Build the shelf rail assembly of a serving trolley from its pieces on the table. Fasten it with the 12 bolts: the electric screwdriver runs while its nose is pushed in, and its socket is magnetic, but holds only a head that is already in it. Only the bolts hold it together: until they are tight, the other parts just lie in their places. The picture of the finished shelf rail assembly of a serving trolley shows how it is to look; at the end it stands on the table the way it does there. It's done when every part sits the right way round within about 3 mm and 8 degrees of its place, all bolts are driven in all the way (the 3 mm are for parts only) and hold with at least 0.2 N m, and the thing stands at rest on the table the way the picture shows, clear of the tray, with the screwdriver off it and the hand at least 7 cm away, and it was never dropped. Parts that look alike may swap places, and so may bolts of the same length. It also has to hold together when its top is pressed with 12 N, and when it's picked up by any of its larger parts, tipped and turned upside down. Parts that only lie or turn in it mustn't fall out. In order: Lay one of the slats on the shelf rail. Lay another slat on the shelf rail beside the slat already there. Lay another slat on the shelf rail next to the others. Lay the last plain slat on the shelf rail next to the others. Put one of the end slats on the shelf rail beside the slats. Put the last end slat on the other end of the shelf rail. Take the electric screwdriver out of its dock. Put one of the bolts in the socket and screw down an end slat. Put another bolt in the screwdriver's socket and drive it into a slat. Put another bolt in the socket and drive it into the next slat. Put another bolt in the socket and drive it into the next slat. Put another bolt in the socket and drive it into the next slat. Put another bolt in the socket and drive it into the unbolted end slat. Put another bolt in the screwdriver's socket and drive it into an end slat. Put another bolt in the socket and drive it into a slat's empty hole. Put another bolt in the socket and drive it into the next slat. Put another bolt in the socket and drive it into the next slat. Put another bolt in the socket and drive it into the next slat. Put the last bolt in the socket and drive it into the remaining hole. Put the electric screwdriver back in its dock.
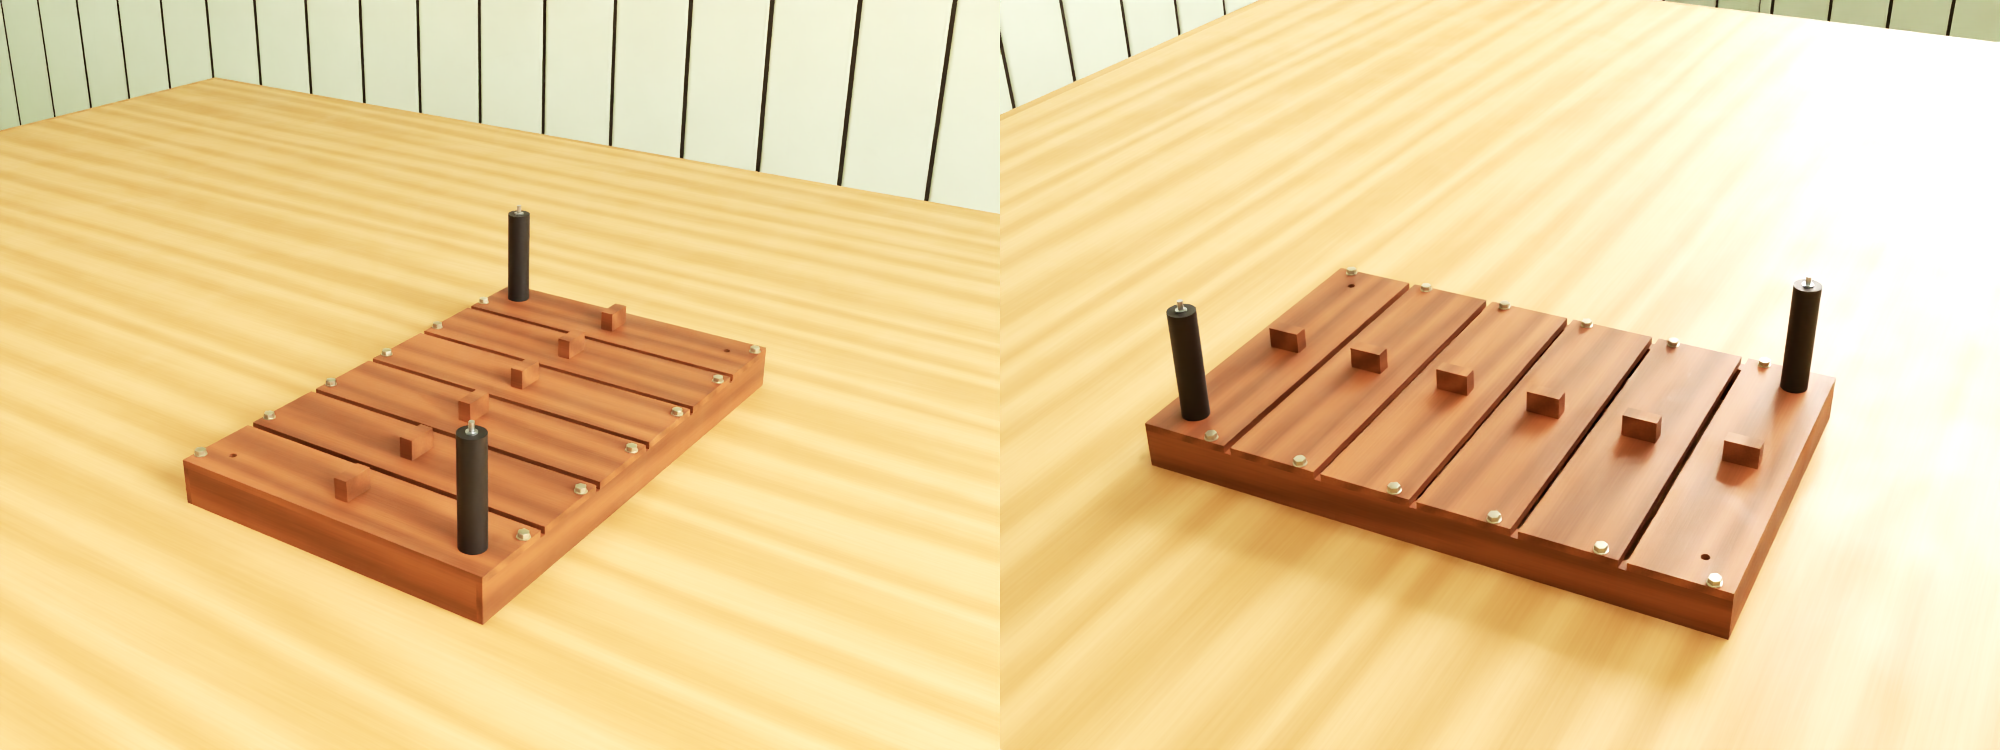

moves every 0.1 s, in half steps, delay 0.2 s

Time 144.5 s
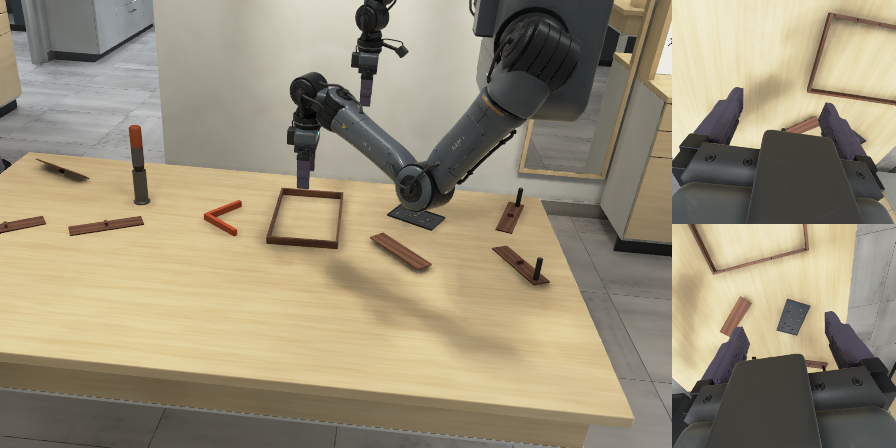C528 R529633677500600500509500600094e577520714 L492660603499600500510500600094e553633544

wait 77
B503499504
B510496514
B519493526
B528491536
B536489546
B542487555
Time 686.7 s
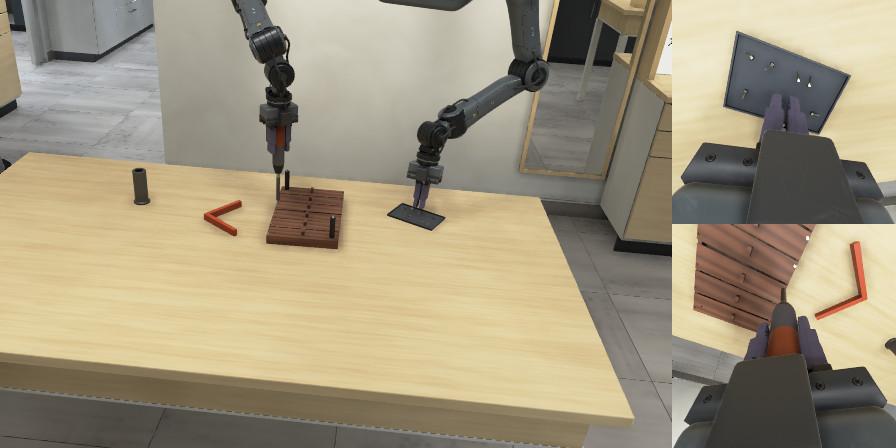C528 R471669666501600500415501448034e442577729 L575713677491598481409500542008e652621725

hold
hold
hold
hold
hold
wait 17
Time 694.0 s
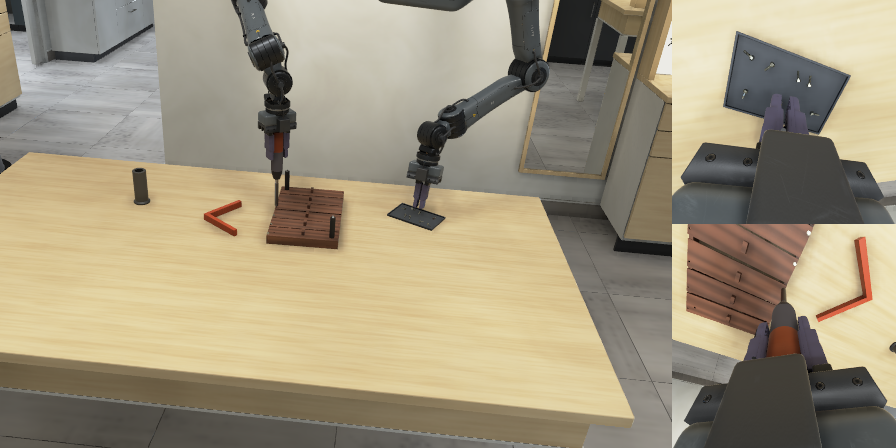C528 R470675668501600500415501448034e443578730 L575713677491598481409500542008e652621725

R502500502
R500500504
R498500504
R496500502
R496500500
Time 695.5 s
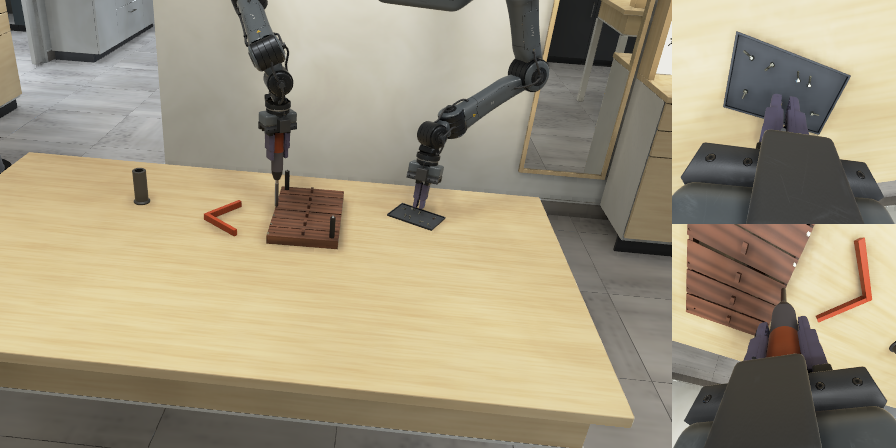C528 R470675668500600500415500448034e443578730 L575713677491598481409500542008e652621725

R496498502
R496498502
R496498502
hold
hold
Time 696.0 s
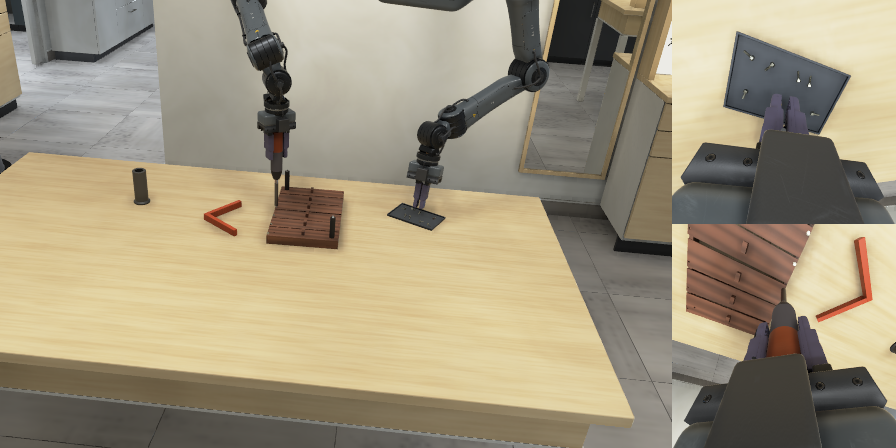C528 R470675668501600499415501448034e442578731 L575713677491598481409500542008e652621725

hold
hold
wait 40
R498500502 L500502500
R498502500 L500506498
R500504500 L498510498500498500500
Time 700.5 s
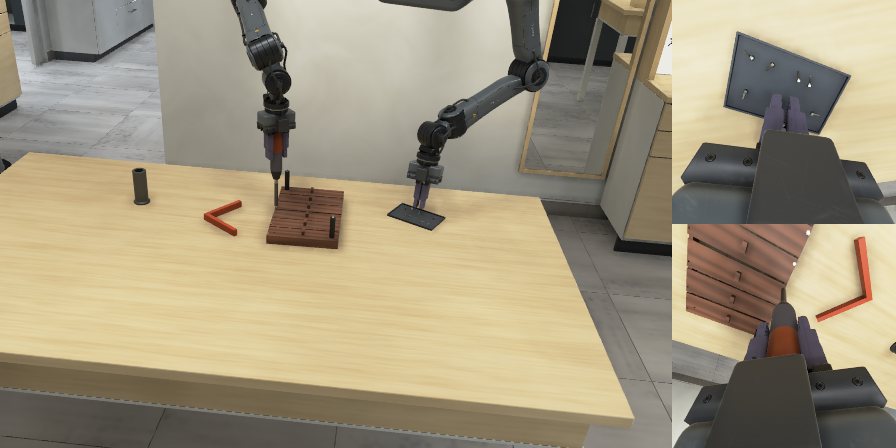C528 R469675668501600499415501448034e442578731 L575713677491598481409500542008e652621725

R502506500 L498516500
R502508500 L500520500500498500500
R500508502 L502520500500498500500
R500508502 L502516500500498500500
L500510500
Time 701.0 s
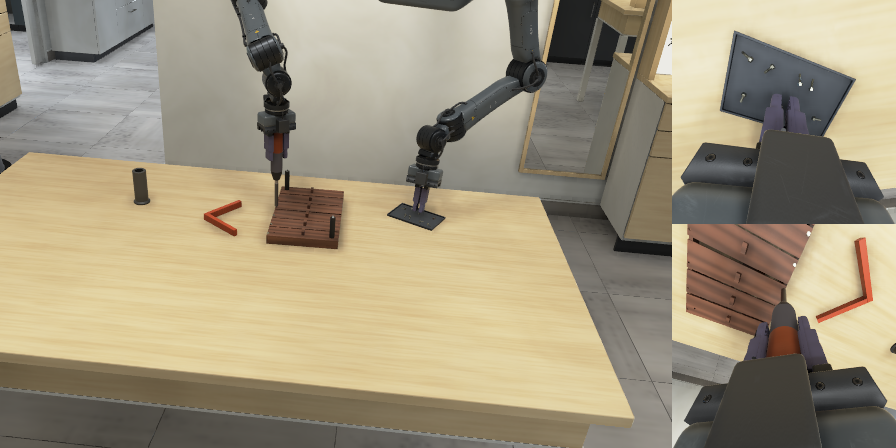C528 R470675668501600500415501448034e443578731 L575716677491598481409500541008e650621725

hold
R500506500
L502500502500500500492
R500506502
hold
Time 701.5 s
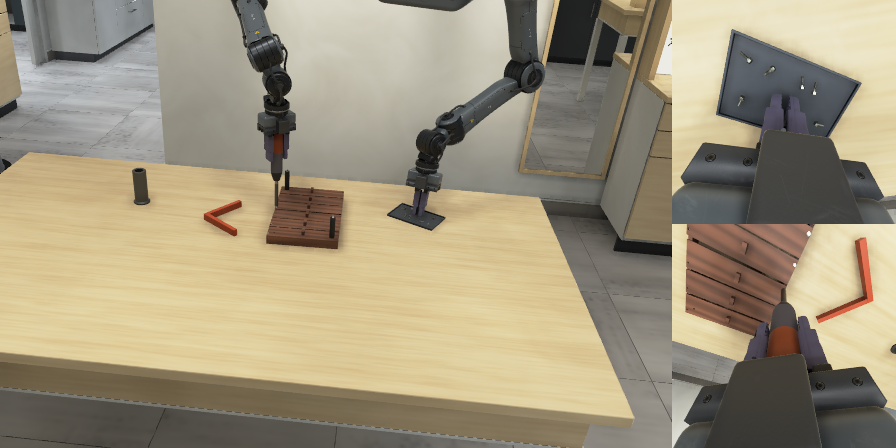C528 R470676668501600500415501448034e443579730 L575719676491598481408500540008e649622725

R500506502
hold
hold
hold
R500506502
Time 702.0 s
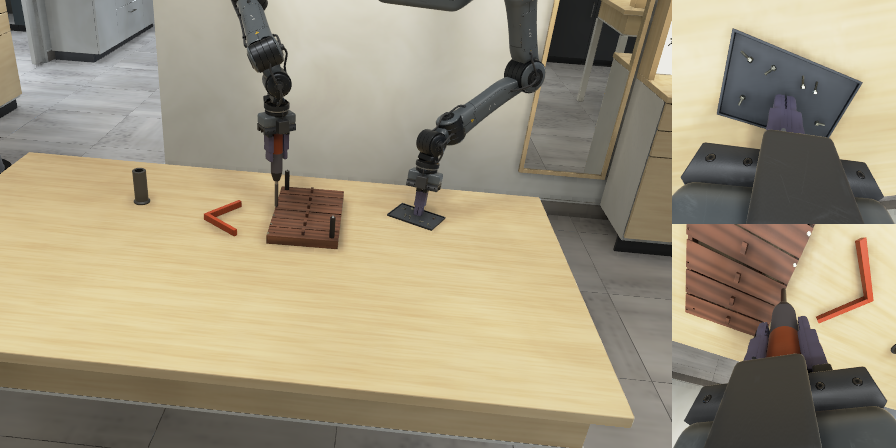C528 R470676668501600500415501448034e443579730 L576719677491598481408500540001e649622725

hold
hold
R500506502
R500508502
hold
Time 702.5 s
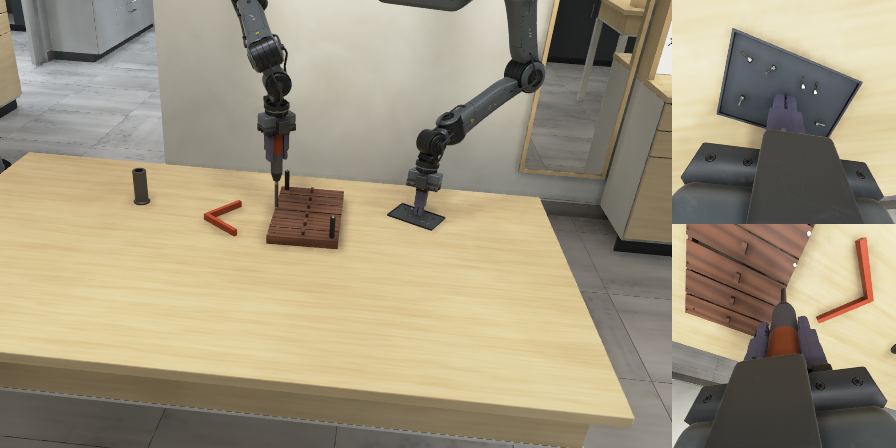C528 R470676668501600500415501448034e443579730 L576719677491598481408500540002e649622725

hold
hold
hold
hold
hold
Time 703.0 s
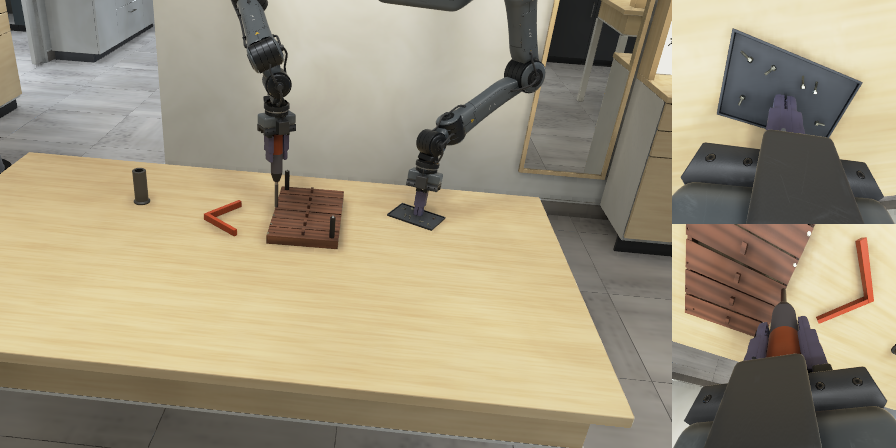C528 R470676668501600500415501448034e443579730 L576719677491598481408500540002e649622725

R500506502
hold
hold
R500508502
hold
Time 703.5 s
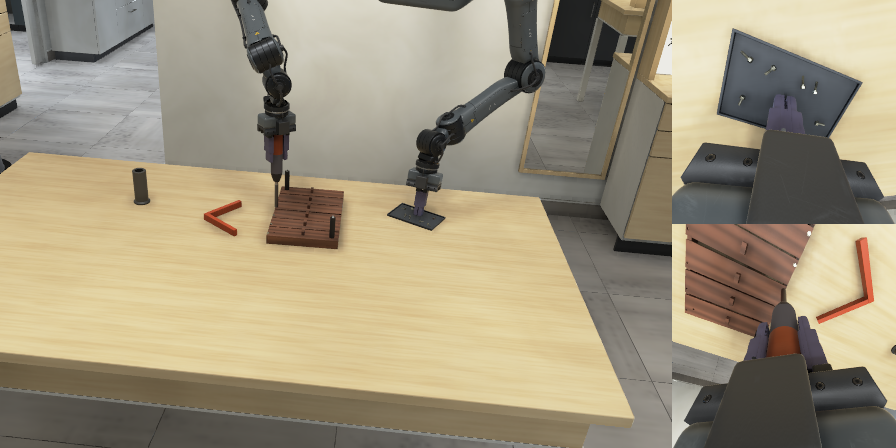C528 R470676668501600500415501448034e443579731 L576719677491598481408500540002e649622725

hold
R500506500
hold
hold
hold
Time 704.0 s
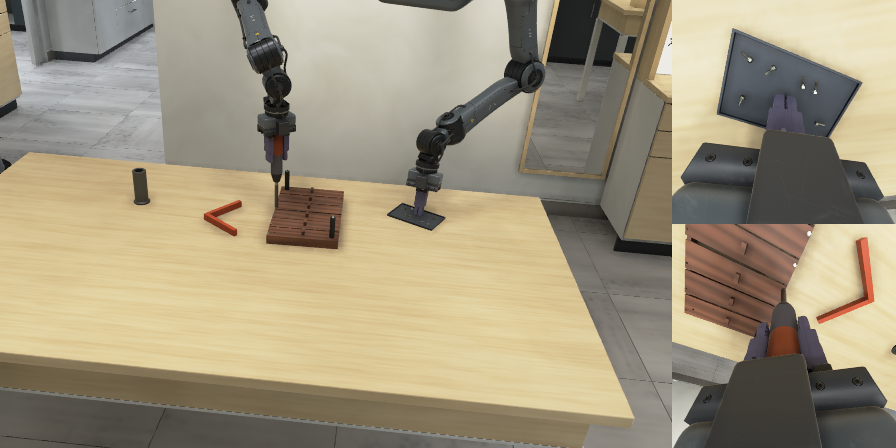C528 R470677668501600500415501448034e443579730 L576719677491598481408500540002e649622725

hold
hold
hold
hold
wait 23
L500500500
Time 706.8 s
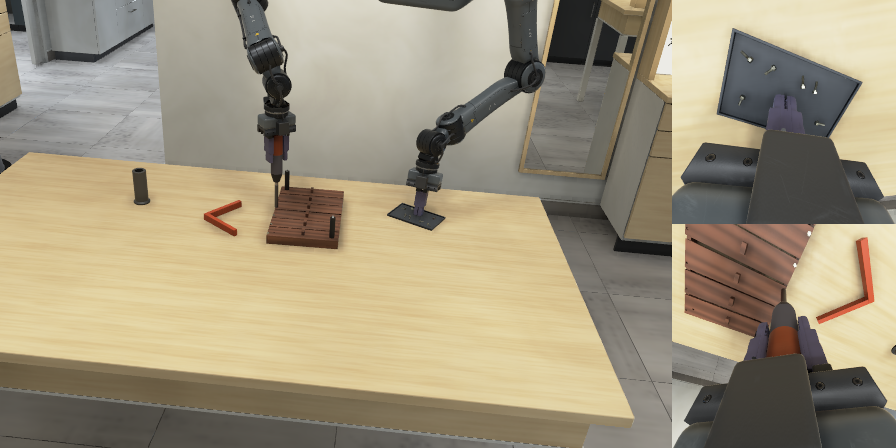C528 R470677668501600500415501448034e443579730 L576719677491598481408500540002e650622725

R500504502 L500494498
R500502502 L501484494500498500500
R499500506498500500500 L504472483502492502500e508498501
R497500510494500499500 L504462469506488503500
R494500519490500497500 L506454449510482503500
R493502525483500496500 L506454431513474505500
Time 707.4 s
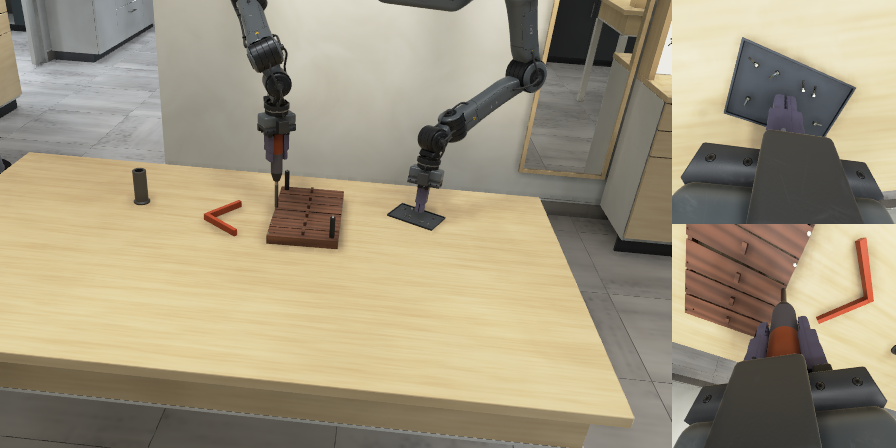C528 R470676668502600498415500448034e443579731 L576714674491598481407498536002e651621725

R491504529479500494500 L508462416515468504500
R490506531479500492500 L510472412514466502500
R490506531479500492500 L509476408514466502500
R490506533479500494500 L511478408514466502500
R492508531481500494500 L512480410516466500500
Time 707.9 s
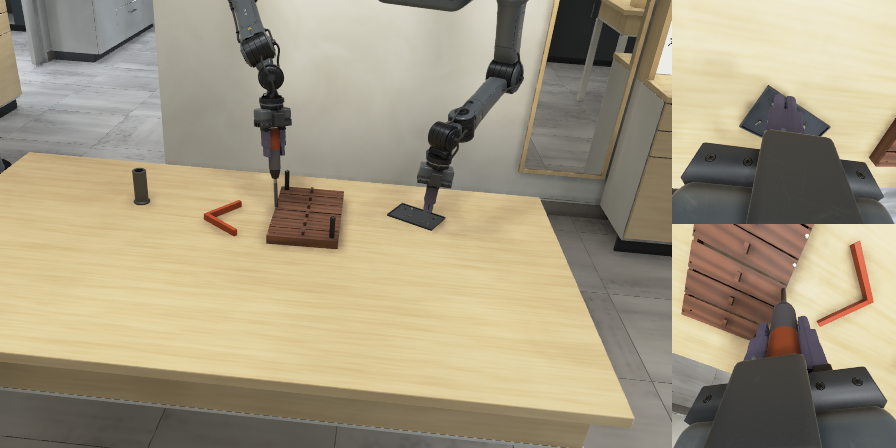C528 R467677676508597478415495448034e435577750 L578704653491599492401492509002e636624729

R491506527485500494500 L510480412516466500500
R492502519490500497500 L510480412514464500500
R497494510494500499500 L510482412514464498500
R502484504496500498500 L509484408516466496500
R512474497496500498500 L507484409516468496500
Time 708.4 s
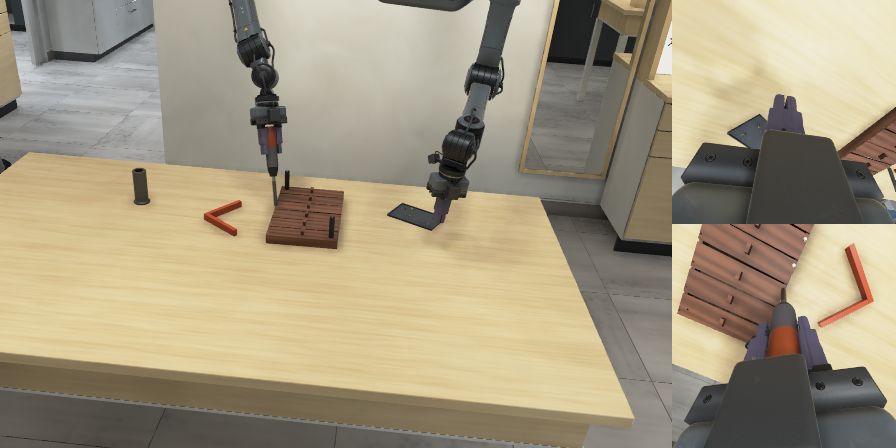C528 R465678683512592463414491449034e432573767 L581698628490599504404491474002e616625712

R529466491494502497500 L507486421512472497500
R549462484492502497500 L507488439510476497500
R570464478489502495500 L504492461508484499500
R585470470485502494500e506516483 L501494476504492500500
R593478471485502494500 L501498490500496498500
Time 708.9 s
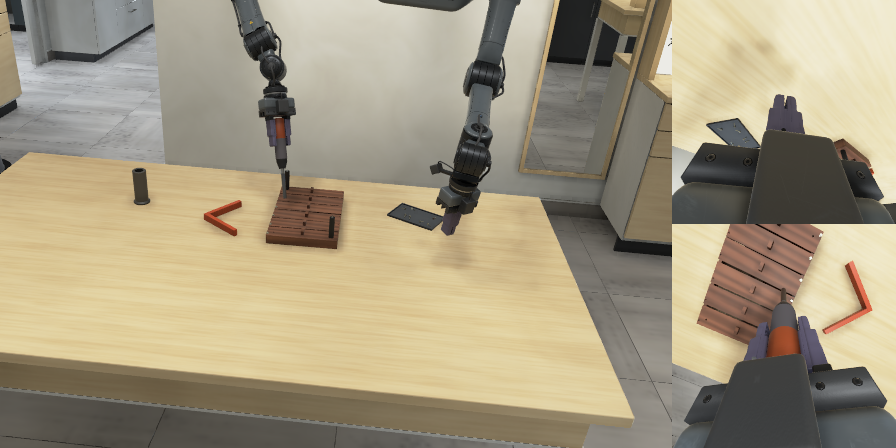C528 R473670681514589457414490451034e432571769 L583694607490598514414499449002e609618685

R597484471483502494500
R597490471483504492500
R595494469483504492500
R597494467483502492500e531552470
R597496469483502494500
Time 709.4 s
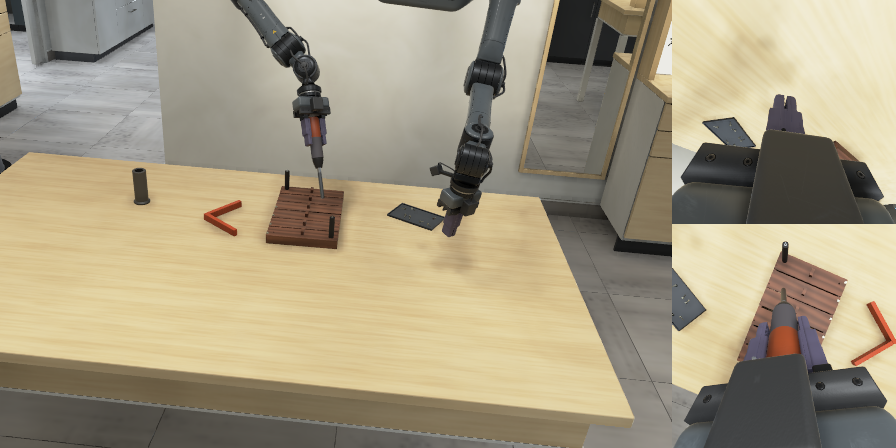C528 R499666672518581444411488455034e435580764 L583694605490598515416500446002e608616682

R597498467483502494500
R599500466485502492500
R596502463483502492500e558558461
R594502461483502492500
R594504463483502494500
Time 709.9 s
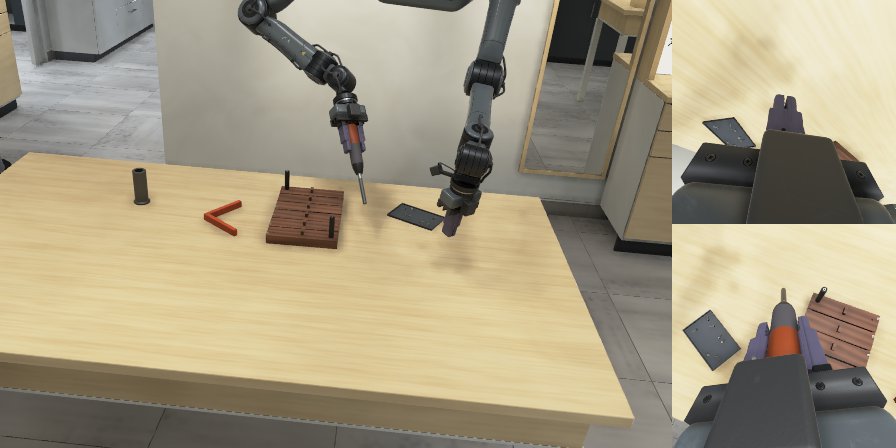C528 R527666663522570432409488459034e447596755 L583694605490598515416500446002e608616682

R595506467483502494500
R597506467483502492500e578546461
R595506467485502492500
R585502468485502494500
R572502476487500495500
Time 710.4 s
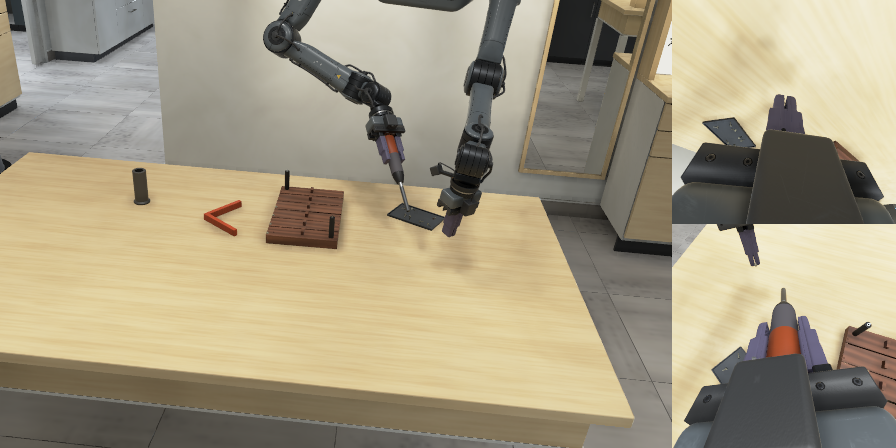C528 R553668653524557421408488463034e467611745 L583694605490598515416500446002e608616682

R548502482492500497500
R527500489496500496500
R509498495
hold
R500498500498500500500
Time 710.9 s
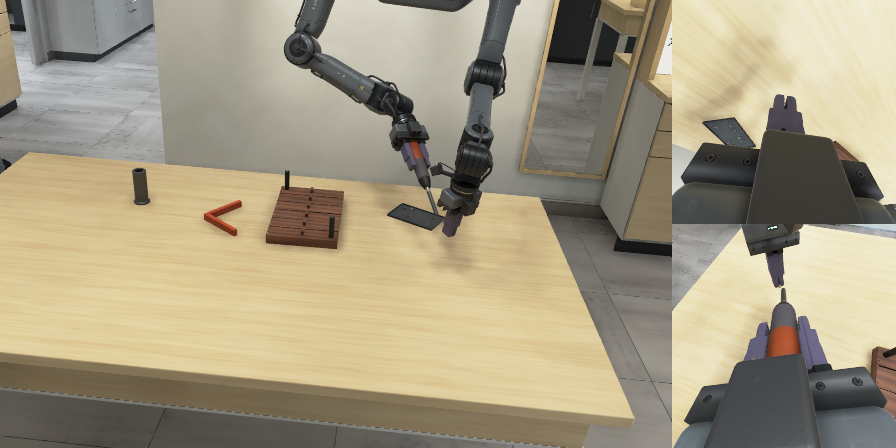C528 R568668647525550417407489465034e483617740 L583694605490598515416500446002e608616682

hold
hold
hold
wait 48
R502500496
R505504493e505498489
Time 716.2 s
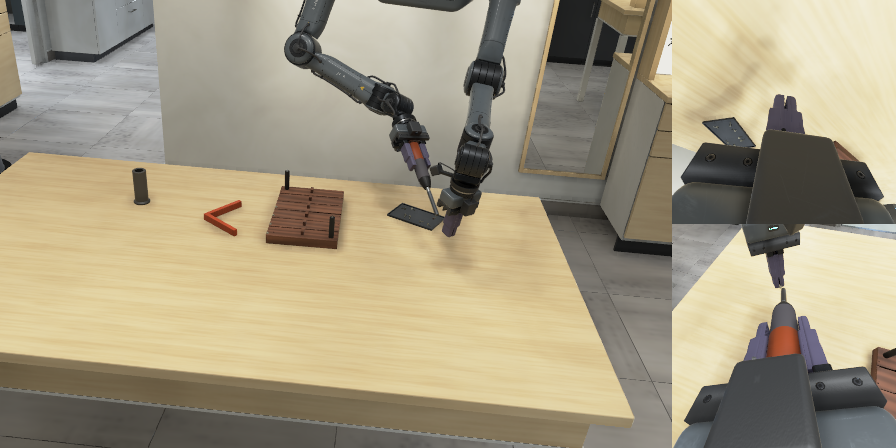C528 R568668647525549417407489465034e483617740 L583694605490598515416500446002e608616682

R509506487
R510510481
R512512480
R512512482
R509510487
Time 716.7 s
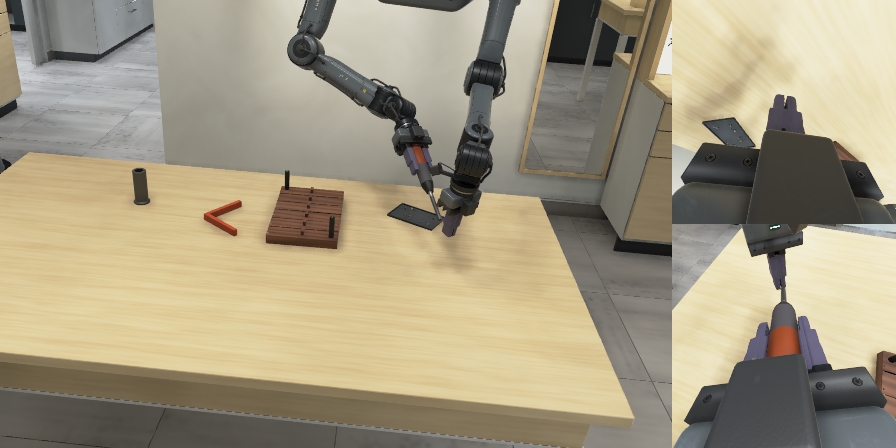C528 R570671644525549417407489465034e486617737 L583694605490598515416500446002e608616682

R507506489 L500498500
R503502494
R502500498
R500498498
R498498498
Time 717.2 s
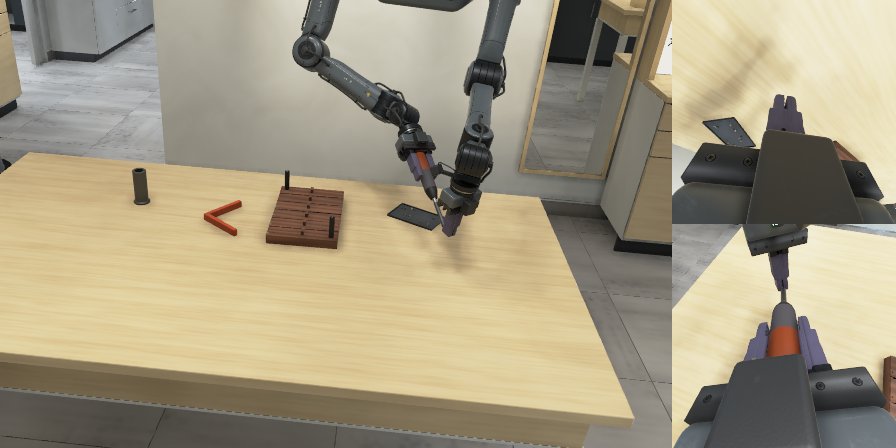C528 R572673641525549417407489465034e490618735 L583694605490598515416500446002e608616682

R498498496
R498498496
R489498493500494496500
R479498488501486494500
R470496483495470511500
R468494484486454534500
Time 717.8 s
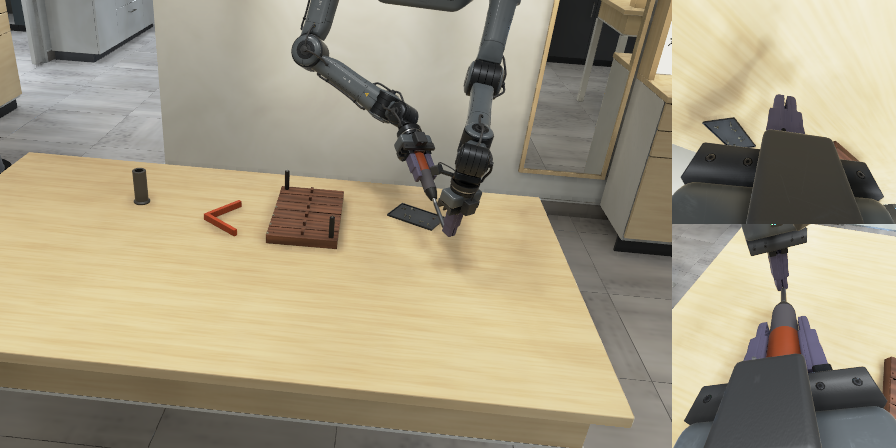C528 R571673640528550418408490463034e488617735 L584694605490598514416500446002e609616682

R472496483477448545500e446450452
R478500484471448548500
R486500487470452550500
R495500495466460554500
R500500498464464555500
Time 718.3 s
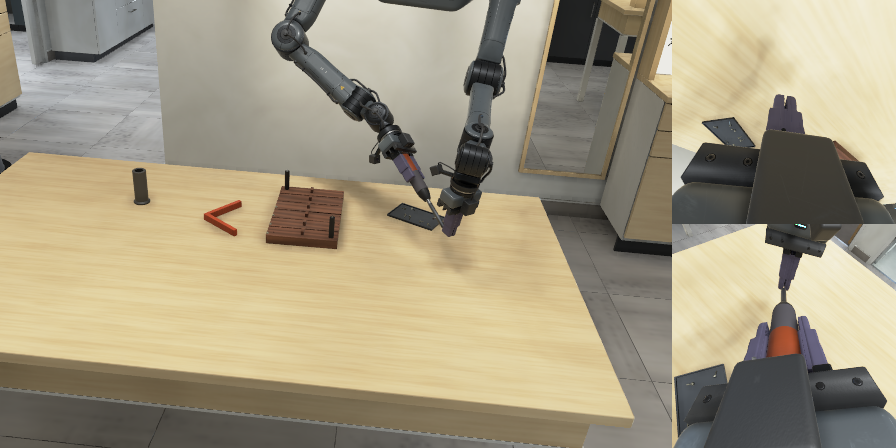C528 R563673637546551427437460433034e473606726 L583694605490598514416500446002e609616682

R500498498464464555500
R498498496464464555500e499468460
R500496496466464552500
R500498498478476535500
R500498498
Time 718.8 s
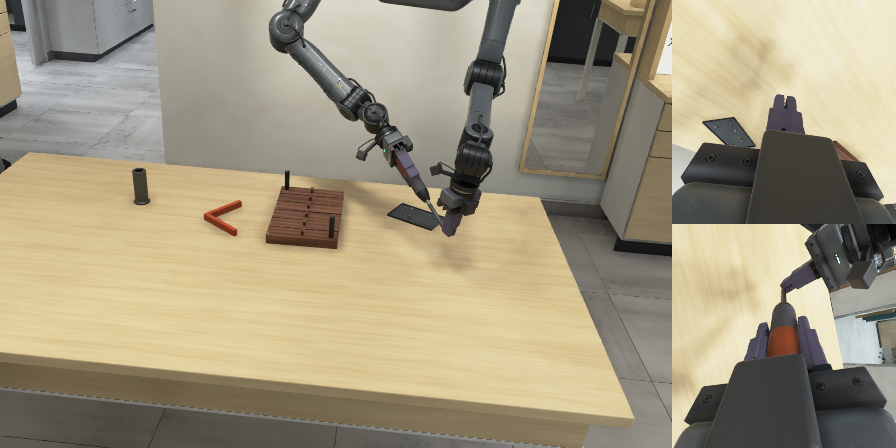C528 R563673636547551428495420441034e472598716 L583694605490598515416500446001e608616682

hold
R500498500498502500500
hold
hold
hold
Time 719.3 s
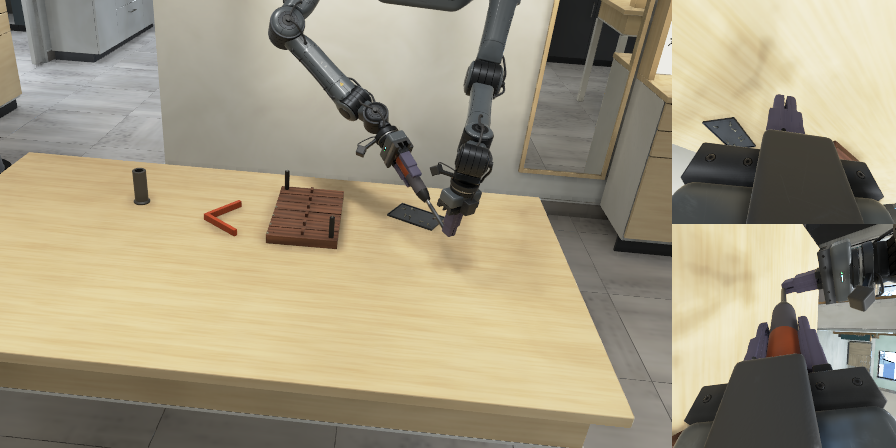C528 R563673636547551428514415449034e472596713 L583694605490598515416500446002e608616682

hold
L500502500500500500514
L500502500500500500510
hold
hold
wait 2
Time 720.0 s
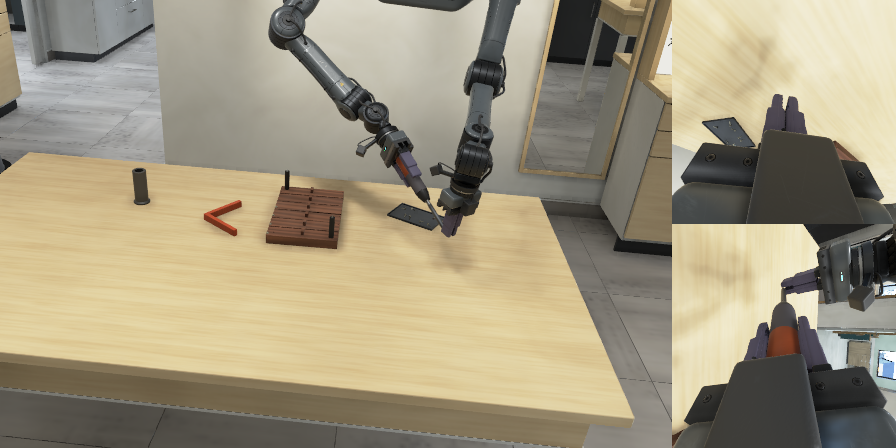C528 R563673636546551427514415449034e472596713 L583694605490598515416500446013e608616682

hold
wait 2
R498496502
R495492507
R489488513
R488484520
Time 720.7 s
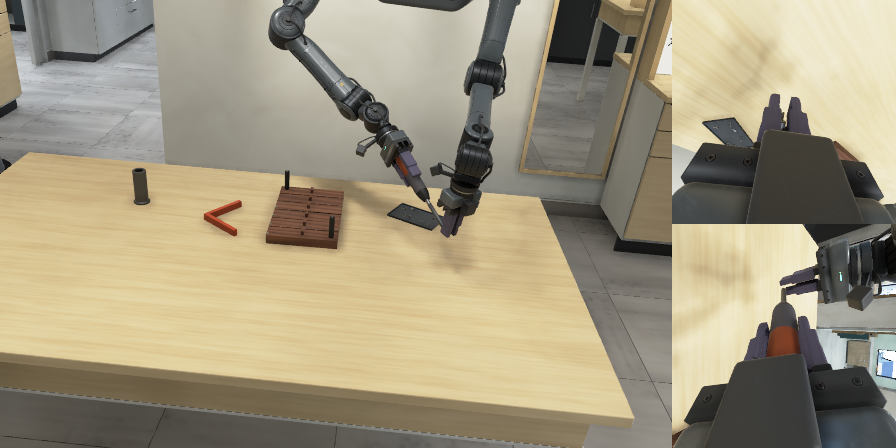C528 R563673637546551427514415449034e472596713 L583694605490598515416500446012e608616682

R488484518
R491486513
R495492507
hold
hold
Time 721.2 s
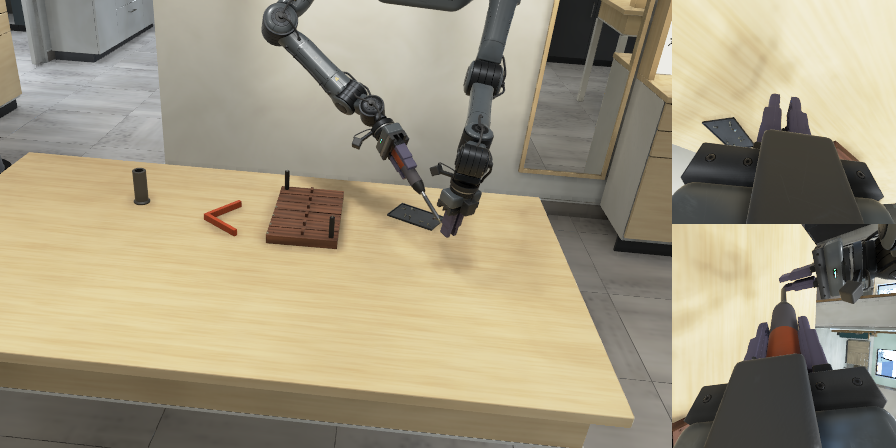C528 R560669641546551427514415449034e467594715 L583694605490598515416500446012e608616682

hold
R500498500
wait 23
R494496503502500500500 L500500504502496500500
R485494508504500502500 L502500514502490498500
R467490514507500505500 L500502532501480492497
R450484524513500509500 L496504553501468488506
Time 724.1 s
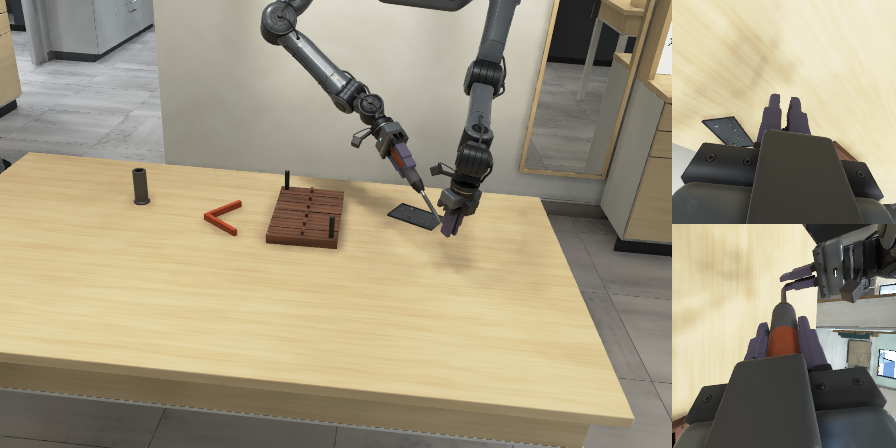C528 R559669641546552428514416448034e466593715 L583694606490598515417500444012e608616682

R432478534517500510500e439446513 L492506571500456484500
R416474540522498514500 L492510586500446480500
R408474543524498515500 L493514593500440480500
R404474543524500515500 L495516595498440480500
R407480545526500515500e451434526 L495520595496440480500
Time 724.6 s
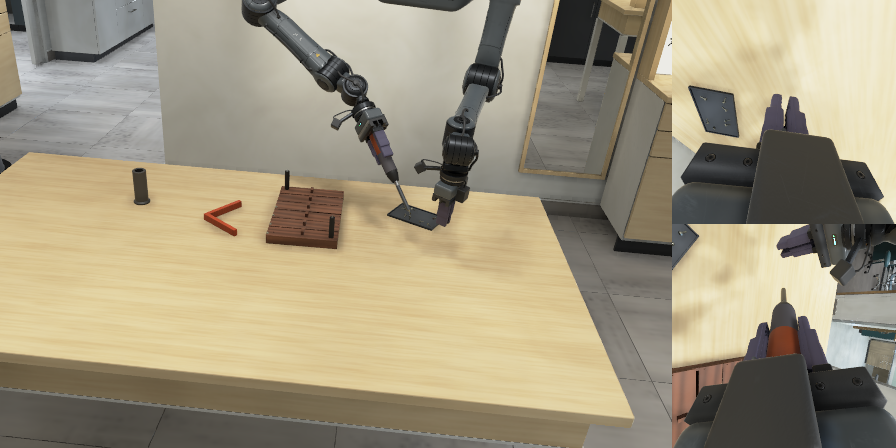C528 R541664650540567438523427436034e452582719 L582696624499599513446510416008e611622698

R408482543526500517500 L495526597493440479500
R408486541526500517500 L495534595493440479500
R410492541526500517500 L497542593492440481500
R412498540524500515500e480456514 L496544585490444483500
R412502540524502515500 L497542575490450485500
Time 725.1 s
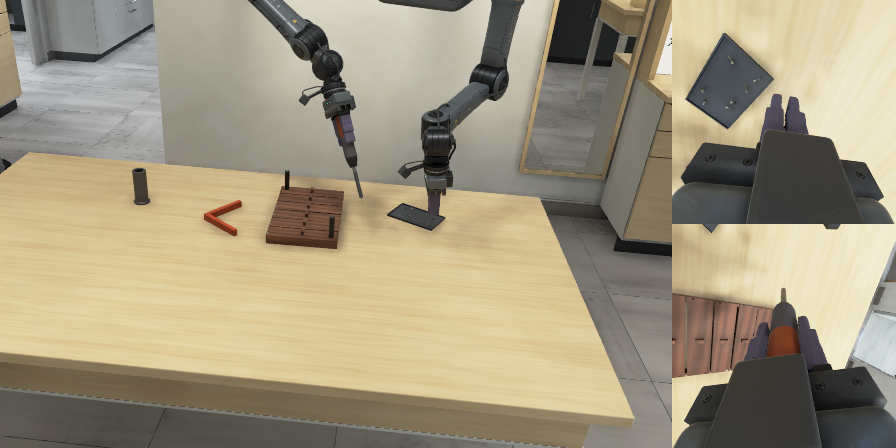C528 R516659662528586457533450420034e439565726 L580703651512599510504510401008e621626714

R412506538526502517500 L497534557493462489500
R414514538526500517500 L498524536495476493500
R416522536526500517500 L500516518498488496500
R416528536526500517500e503486490 L499506508
R423528531524500515500
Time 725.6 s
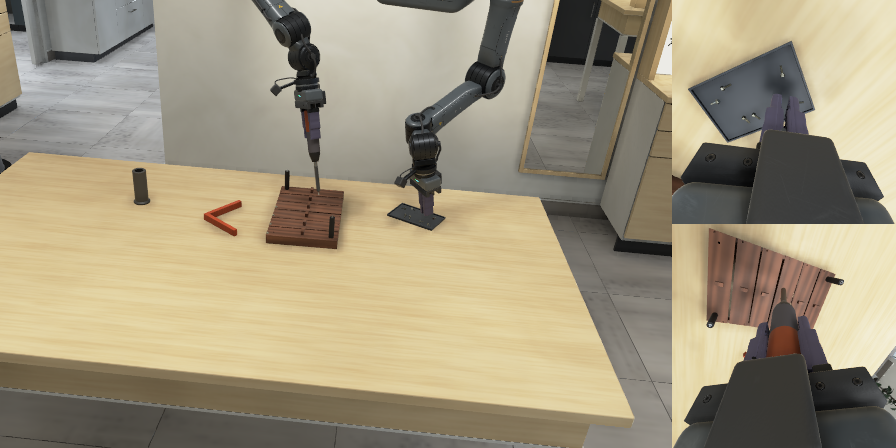C528 R492661673514597480538476411034e435556730 L580713667519598509541500409008e620627722

R433528528520500514500
R448524522515500510500
R466516516511500507500
R479506507 L500500498
R492500501502500502500
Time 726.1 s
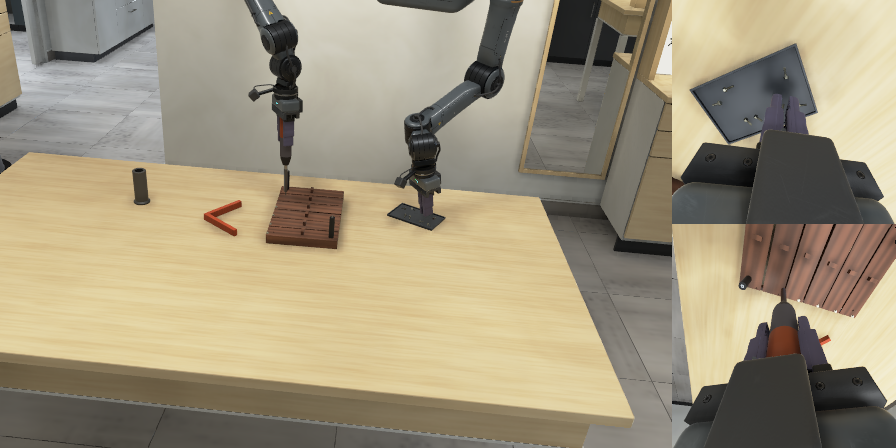C528 R474669681501600499540498408034e435555727 L580713668519598509541500409008e619626722

R498498500
hold
hold
hold
R500498500
hold
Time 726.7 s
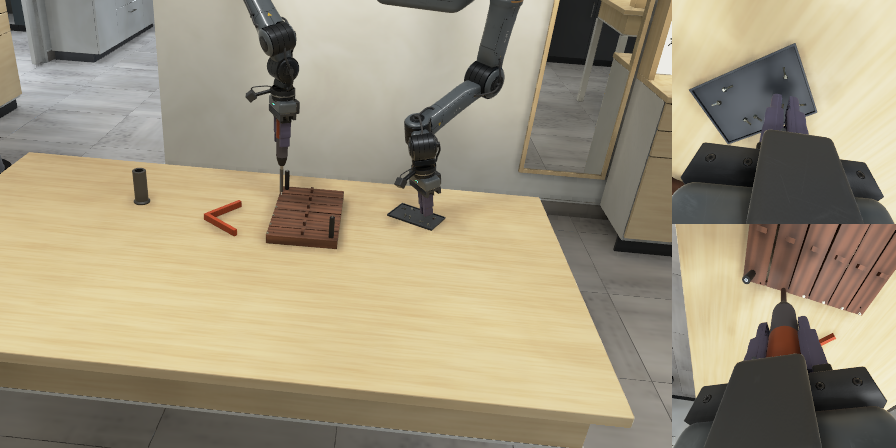C528 R472669681500600500540500408034e436555727 L580713668519598509541500409008e619626722

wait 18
R498498500
R496500498
R494506499
R494510497
R496512498
R496510498
R496508498
